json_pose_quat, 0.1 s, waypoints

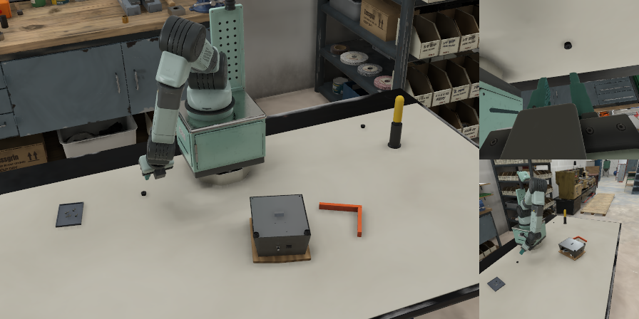R 100 -260 116, -63 -4 -78, 6 -100 0, 32. Camera 1723 -533 1198, -79 28 -54, 35 94 -3
{"arm": {"position": [0.100, -0.260, 0.116], "rotation": [0.010, 0.942, 0.030, -0.335], "gripper": 0.032}}

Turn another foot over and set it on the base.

{"arm": {"position": [0.056, -0.281, 0.074], "rotation": [0.001, 0.926, 0.000, -0.377]}}
